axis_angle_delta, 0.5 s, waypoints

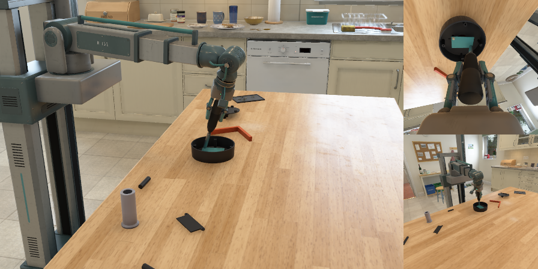R 602 -43 161, -31 26 -92, -93 -28 23, 33. Base. Camera 947 -1536 674, -24 90 -36, 97 25 -2

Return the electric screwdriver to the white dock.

position: 0.0 0.0 1.0; rotation: 0.94 -0.04 0.34 0.1; gripper: 2.3
base: 0.0 0.0 0.0
